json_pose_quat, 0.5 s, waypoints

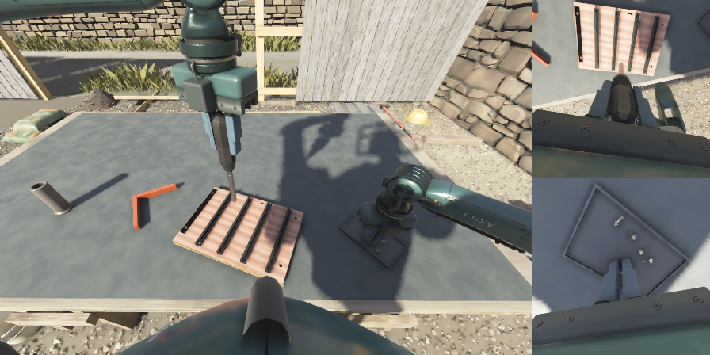R 396 -283 17, 0 0 -100, -7 -100 0, 6. L 406 71 312, 0 0 -100, -46 -89 0, 30. Base. Head 0 43. Camera 112 0 505, 73 0 -68, 0 -100 0
{"right": {"position": [0.396, -0.283, 0.017], "rotation": [0.000, -0.999, 0.035, 0.001], "gripper": 0.006}, "left": {"position": [0.406, 0.071, 0.312], "rotation": [0.000, 0.972, -0.235, 0.001], "gripper": 0.030}, "base": [0.000, 0.000, 0.000], "head": [0.002, 0.749]}

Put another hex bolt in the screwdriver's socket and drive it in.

{"right": {"position": [0.411, -0.292, 0.016], "gripper": 0.021}, "left": {"position": [0.406, 0.071, 0.313], "gripper": 0.000}, "head": [0.000, 0.749]}
